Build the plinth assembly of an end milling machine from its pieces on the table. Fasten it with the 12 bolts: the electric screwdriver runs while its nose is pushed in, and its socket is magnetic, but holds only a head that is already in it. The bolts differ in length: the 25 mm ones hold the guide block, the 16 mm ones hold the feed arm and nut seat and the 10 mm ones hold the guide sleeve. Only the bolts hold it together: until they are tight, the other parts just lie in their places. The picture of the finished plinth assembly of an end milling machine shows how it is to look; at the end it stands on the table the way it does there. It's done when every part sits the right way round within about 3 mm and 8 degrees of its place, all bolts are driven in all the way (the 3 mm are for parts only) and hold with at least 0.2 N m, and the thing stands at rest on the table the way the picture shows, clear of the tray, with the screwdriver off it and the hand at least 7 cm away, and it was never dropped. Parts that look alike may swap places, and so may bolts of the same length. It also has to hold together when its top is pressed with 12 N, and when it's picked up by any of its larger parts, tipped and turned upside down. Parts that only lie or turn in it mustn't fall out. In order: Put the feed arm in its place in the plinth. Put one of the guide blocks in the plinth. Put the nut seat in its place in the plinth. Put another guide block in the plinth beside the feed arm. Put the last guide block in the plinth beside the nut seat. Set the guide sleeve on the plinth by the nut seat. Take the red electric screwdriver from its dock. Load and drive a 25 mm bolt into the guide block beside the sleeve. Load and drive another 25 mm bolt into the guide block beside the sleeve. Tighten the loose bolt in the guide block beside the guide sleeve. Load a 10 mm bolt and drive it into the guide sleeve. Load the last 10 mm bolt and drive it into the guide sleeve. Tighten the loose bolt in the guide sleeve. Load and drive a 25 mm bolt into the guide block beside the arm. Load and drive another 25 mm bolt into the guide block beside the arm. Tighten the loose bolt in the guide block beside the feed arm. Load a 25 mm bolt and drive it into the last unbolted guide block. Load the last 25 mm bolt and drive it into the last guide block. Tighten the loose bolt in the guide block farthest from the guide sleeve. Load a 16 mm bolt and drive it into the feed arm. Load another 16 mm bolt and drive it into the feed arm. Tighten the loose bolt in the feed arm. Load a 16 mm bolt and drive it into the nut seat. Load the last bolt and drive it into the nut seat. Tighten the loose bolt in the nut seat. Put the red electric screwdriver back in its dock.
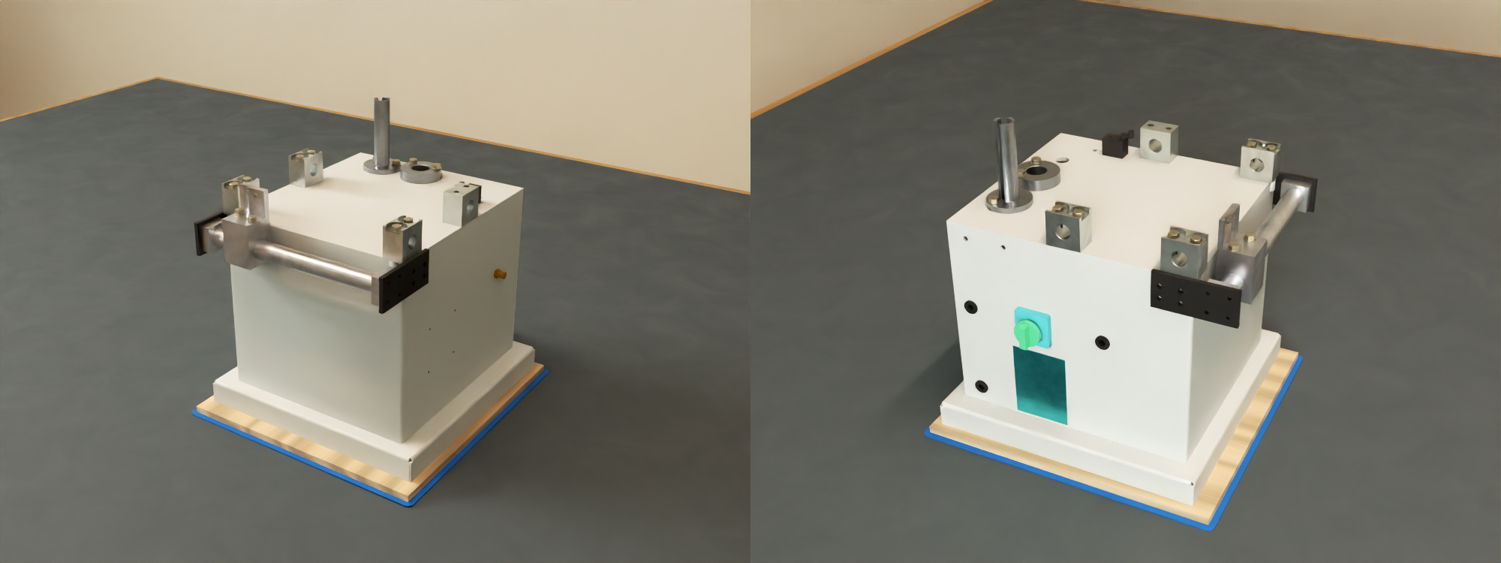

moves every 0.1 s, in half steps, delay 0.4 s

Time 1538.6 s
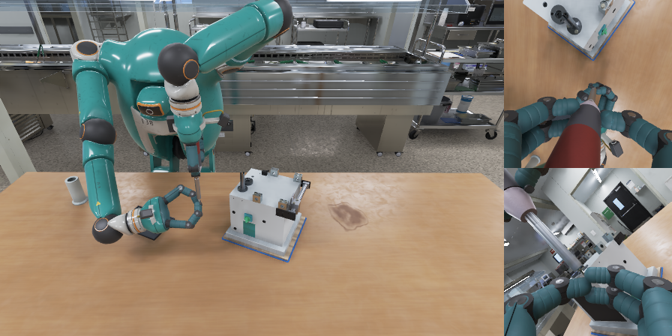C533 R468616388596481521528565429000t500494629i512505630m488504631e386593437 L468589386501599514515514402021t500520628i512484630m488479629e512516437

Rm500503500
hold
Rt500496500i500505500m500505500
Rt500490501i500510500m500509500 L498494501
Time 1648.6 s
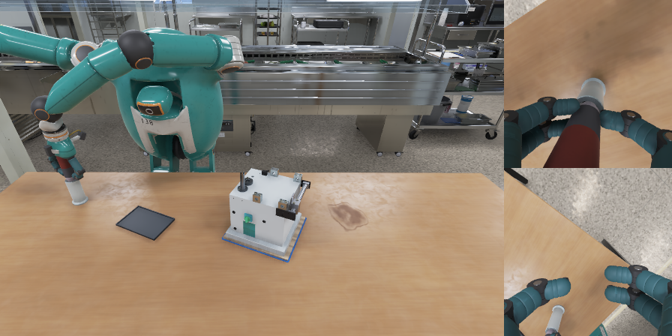C533 R281594417500600500436500577034t500474630i512525631m488525631e283532492 L355630436490599509588513454021t500519629i512484630m488479630e425536443

hold
L502502499t500491495i500509495m500510495
Lt500496498i500504498m500505498
L502500499t500501500i500499500m500499500
Lt500502500i500498500m500498500
Lt500503500i500497500m500497500
Lt500504501i500497500m500497500
Lt500510500i500488499m500491502
Li500487499m500490502
Lt500507500i500490499m500490502
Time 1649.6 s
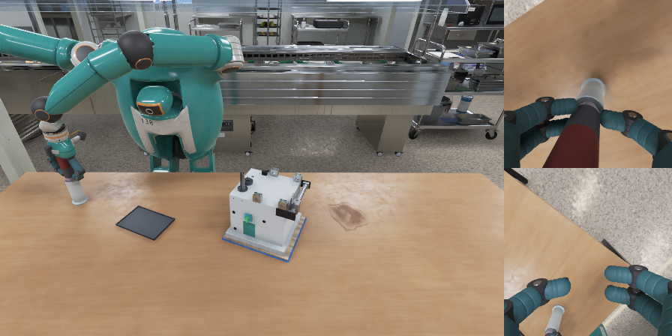C533 R281594417500600500436500577034t500474630i512525631m488525631e283532492 L355630436490599509588513454026t500521629i512481631m488476630e425536443

Li500497500m500493501
hold
Lm500498501
hold
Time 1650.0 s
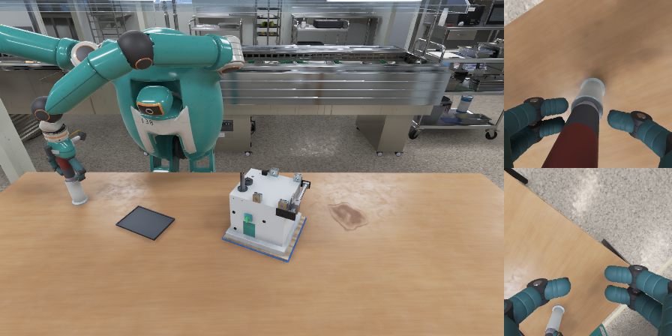C533 R281594417500600500436500577034t500474630i512525631m488525631e283532492 L355630436490599508588513454045t500530629i512469630m488466632e425536443

L500494500m500501500
L500482500m500502500
L500464500m500503500
L500446500m500505498
L499436498m500506497
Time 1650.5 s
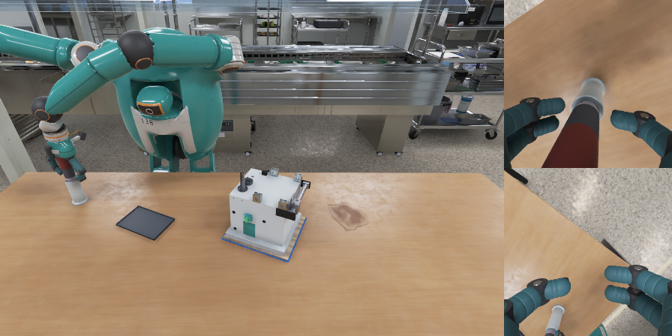C533 R281594417500600500436500577034t500474630i512525631m488525631e283532492 L355629436490599509588513454049t500531629i512469630m488462633e425535443

L499434498m500505498
L500432500
L500432500
L501434502
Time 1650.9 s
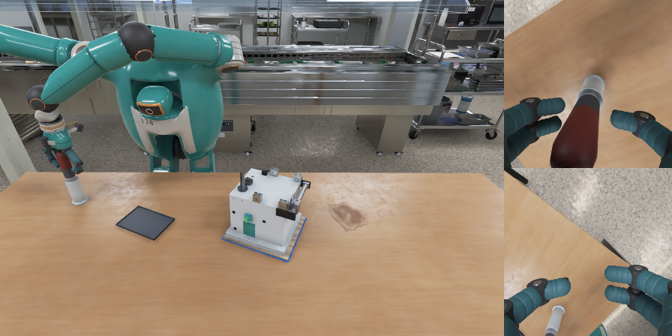C533 R281594417500600500436500577034t500474630i512525631m488525631e283532492 L355619436490599508588513454046t500531629i512469630m488467631e427529443

L501438502
L501450502
L500466500
L500482500
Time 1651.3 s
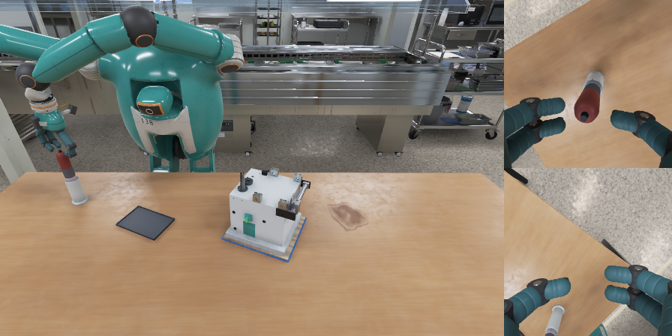C533 R281594417500600500436500577034t500474630i512525631m488525631e283532492 L355604436490599508588513454045t500531629i512469630m488470631e430521444

hold
hold
hold
hold
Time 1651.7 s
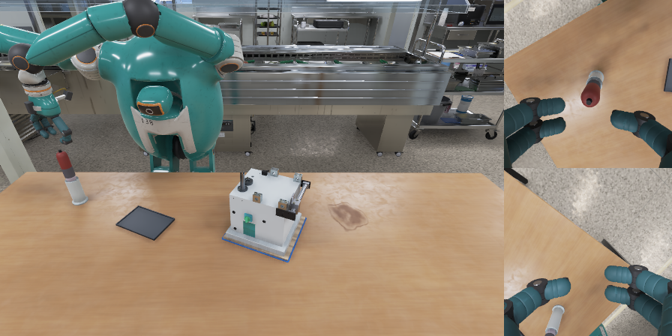C533 R281594417500600500436500577034t500474630i512525631m488525631e283532492 L355596436490599508588513454045t500531629i512469630m488470631e431516445

hold
hold
hold
hold
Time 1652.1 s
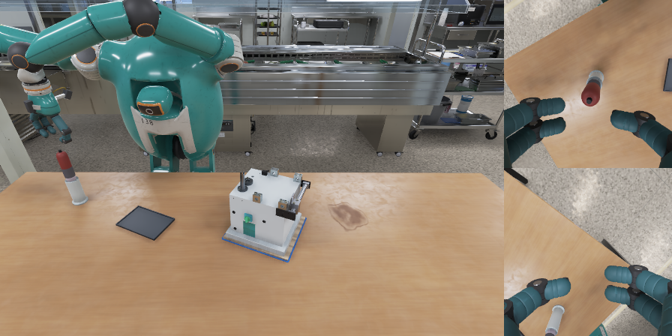C533 R281594417500600500436500577034t500474630i512525631m488525631e283532492 L355596436490599509588513454045t500531629i512469630m488470631e431517445

hold
hold
hold
hold
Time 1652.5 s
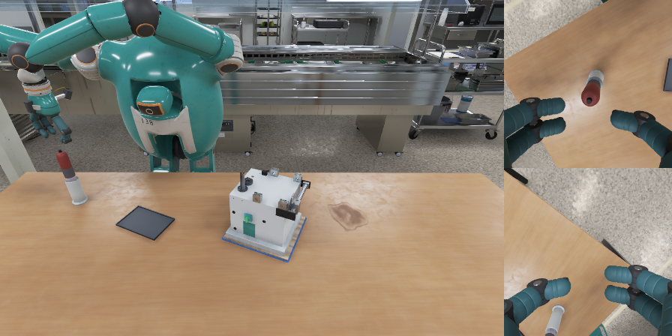C533 R281594417500600500436500577034t500474630i512525631m488525631e283532492 L355596436490599509588513454045t500531629i512469630m488470631e431517445

done
